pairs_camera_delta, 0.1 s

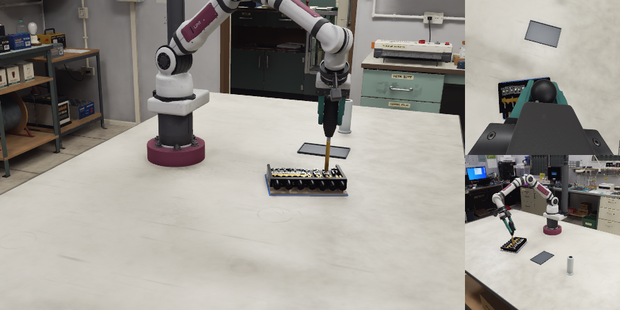R 251 -91 1374, 7 68 73, 98 7 -16, 36. Camera 532, 1 -94 -33

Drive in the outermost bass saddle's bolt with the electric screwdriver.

position x=+0 y=+3 z=+1 rotation rx=+0.0 ry=+0.0 rz=+0.0 grip=-36
